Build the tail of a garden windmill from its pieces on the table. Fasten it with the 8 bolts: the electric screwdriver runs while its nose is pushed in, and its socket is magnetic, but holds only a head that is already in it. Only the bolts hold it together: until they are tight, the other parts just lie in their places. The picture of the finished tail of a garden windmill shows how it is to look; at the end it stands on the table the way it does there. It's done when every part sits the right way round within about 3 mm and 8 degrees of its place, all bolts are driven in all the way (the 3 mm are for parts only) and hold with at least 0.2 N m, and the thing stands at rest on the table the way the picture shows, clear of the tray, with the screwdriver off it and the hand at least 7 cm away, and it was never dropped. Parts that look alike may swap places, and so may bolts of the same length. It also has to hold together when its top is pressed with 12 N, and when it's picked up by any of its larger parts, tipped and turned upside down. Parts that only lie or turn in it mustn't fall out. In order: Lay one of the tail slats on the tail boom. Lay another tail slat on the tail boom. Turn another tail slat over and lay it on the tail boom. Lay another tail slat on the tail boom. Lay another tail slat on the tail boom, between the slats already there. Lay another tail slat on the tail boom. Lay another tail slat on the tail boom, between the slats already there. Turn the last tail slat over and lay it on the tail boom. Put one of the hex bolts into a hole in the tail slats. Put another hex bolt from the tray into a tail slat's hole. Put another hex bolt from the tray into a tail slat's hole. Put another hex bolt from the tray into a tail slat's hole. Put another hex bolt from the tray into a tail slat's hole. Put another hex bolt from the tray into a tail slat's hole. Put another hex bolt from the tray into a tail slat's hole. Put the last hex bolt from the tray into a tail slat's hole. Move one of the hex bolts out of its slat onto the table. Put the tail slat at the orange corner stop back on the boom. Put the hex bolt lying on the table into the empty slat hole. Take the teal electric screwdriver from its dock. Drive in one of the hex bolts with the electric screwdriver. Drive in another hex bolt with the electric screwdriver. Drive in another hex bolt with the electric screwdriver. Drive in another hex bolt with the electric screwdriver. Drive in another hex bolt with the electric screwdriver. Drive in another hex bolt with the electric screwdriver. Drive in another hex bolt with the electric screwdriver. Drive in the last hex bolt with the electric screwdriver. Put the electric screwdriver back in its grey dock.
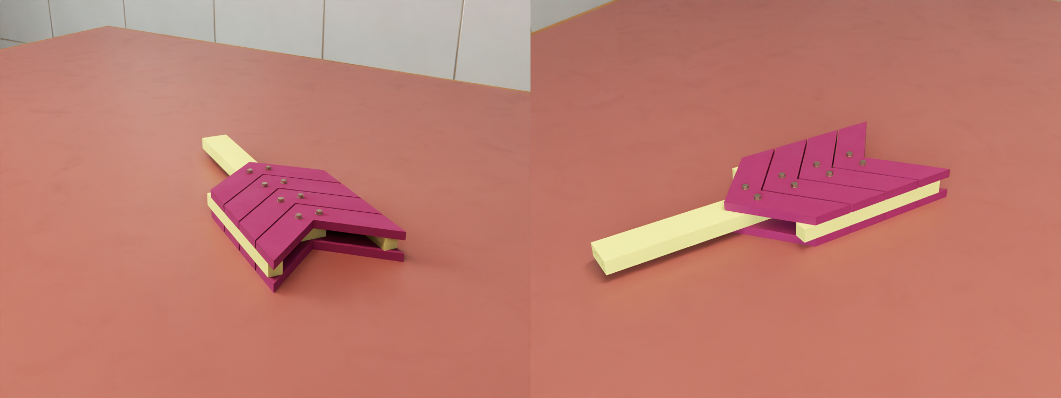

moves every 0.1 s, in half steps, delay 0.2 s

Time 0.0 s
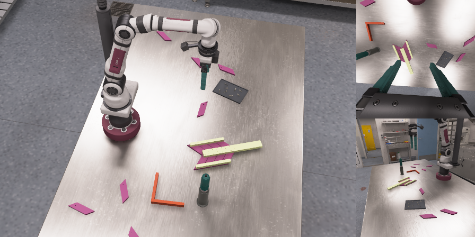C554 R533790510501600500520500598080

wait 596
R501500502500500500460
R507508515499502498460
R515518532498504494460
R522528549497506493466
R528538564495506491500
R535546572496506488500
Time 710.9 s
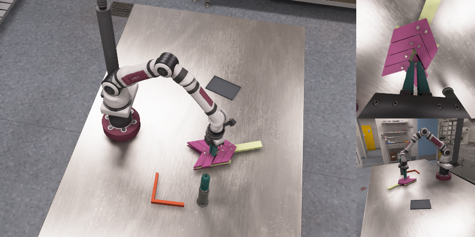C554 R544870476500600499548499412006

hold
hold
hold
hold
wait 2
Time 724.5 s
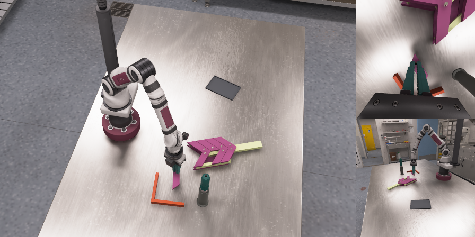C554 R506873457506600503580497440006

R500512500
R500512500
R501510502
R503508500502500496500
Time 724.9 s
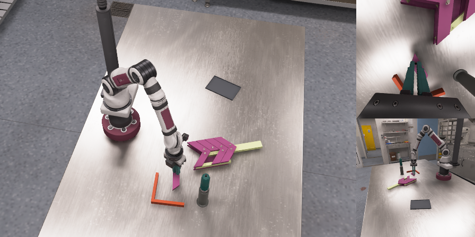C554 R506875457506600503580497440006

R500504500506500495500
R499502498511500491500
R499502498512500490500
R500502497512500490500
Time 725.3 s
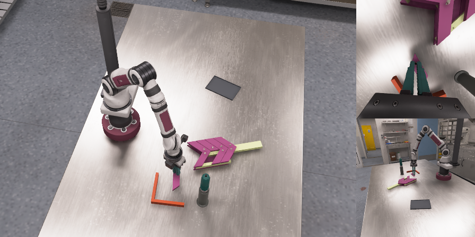C554 R506876457509599506580497440006

R500502497515500490500
R499502498514500489500
R499504498514500489500
R499504498514500489500
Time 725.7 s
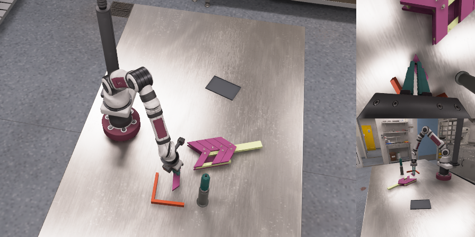C554 R506876457517597517580497440006

R500504500514500489500
R500502500514500489500
R500502500514500489500
R500500500514500489500
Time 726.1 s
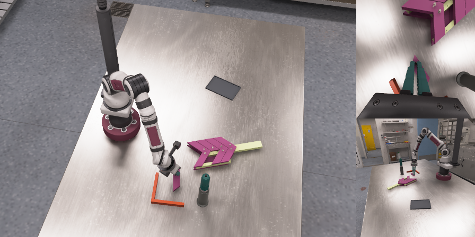C554 R506877457525593527579497439006

R499500498514500489500
R499502498515500490500
R500502500515500490500
R500502500515500490500
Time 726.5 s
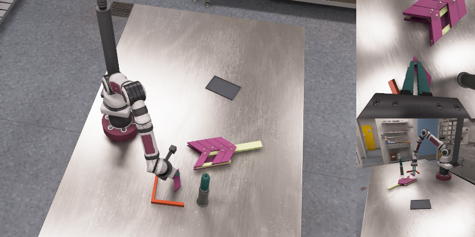C554 R506876457533586538579497439007

R498502501514500489500
R497502500514500489500
R497502500512500490500
R499500498512500490500
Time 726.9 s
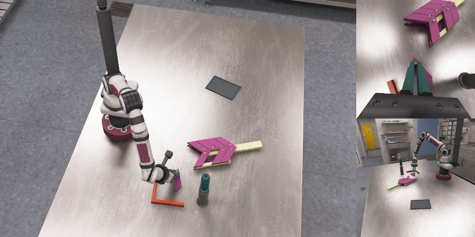C554 R506876457540579547579497439007

R500502497514502489500
R500500497514502489500
R499502498515500490500
R499502498515500490500
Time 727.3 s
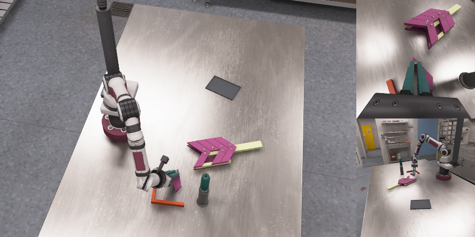C554 R505876456546570554578497438007

R500500500511500491500
R498498501508500494500
R498498501
R500496500502500499500
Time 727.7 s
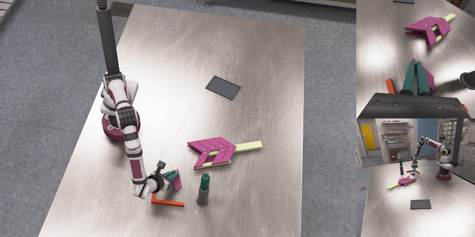C554 R505876456550562561578497438006

R500496500
R499496498
R499496498
R500498500
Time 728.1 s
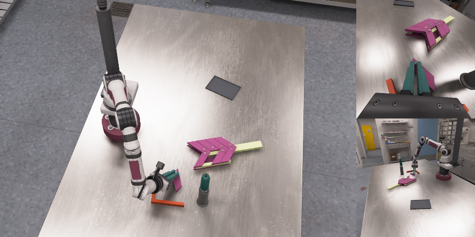C554 R505876456551560562578498438006

hold
hold
hold
hold
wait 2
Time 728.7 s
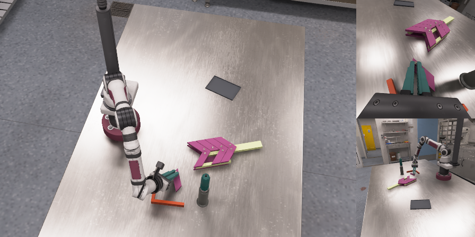C554 R505875456551560562578498438006

hold
hold
hold
hold
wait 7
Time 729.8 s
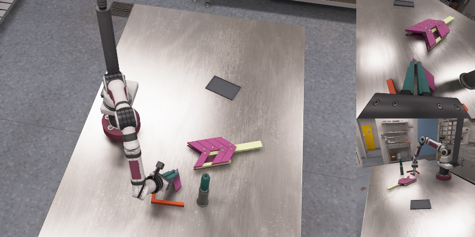C554 R505875456551560562578498438006

hold
hold
hold
hold
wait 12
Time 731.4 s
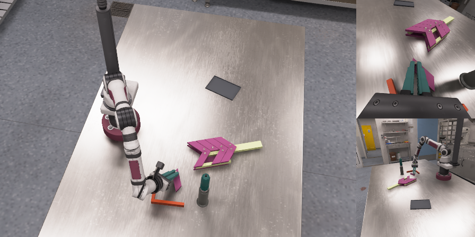C554 R505875456551560562578498438006

hold
hold
hold
hold
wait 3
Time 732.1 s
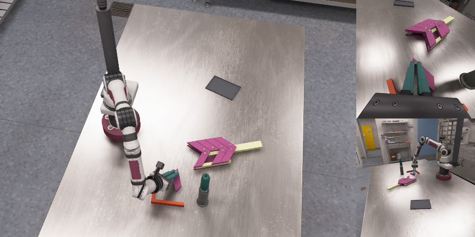C554 R505875456551560562578498438006

hold
hold
hold
hold
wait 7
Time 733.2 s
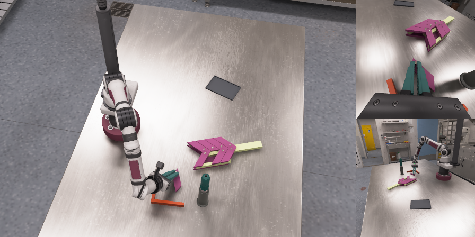C554 R505875456551560562578498438006

hold
hold
hold
hold
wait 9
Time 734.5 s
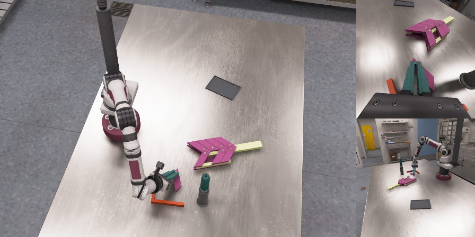C554 R505875456551560562578498438006

hold
hold
hold
hold
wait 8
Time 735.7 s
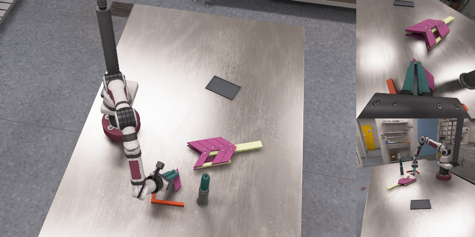C554 R505875456551560562578498438006

hold
hold
hold
hold
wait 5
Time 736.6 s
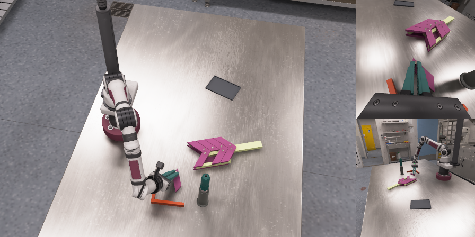C554 R505875456551560562578498438006

hold
hold
hold
hold
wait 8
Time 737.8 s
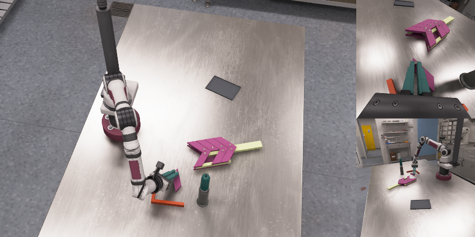C554 R505875456551560562578498438006

hold
hold
hold
hold
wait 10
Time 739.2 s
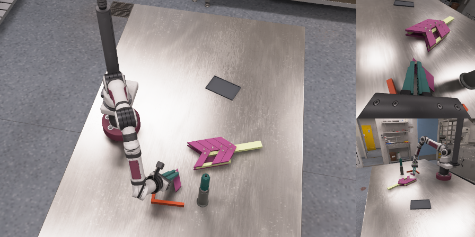C554 R505875456551560562578498438006

hold
hold
hold
hold
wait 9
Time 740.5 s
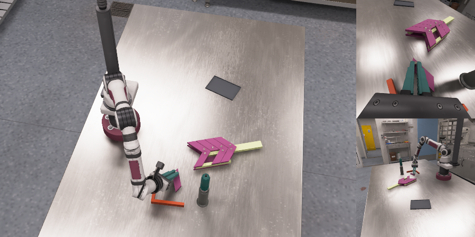C554 R505875456551560562578498438006

hold
hold
hold
hold
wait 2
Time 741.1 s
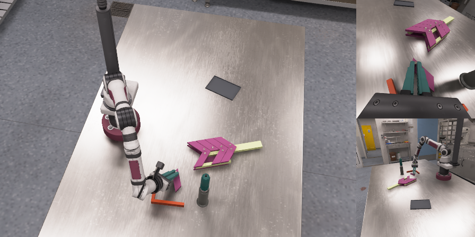C554 R505875456551560562578498438006

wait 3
R500502500
hold
R500504500
R501504502
R498504501500500500515
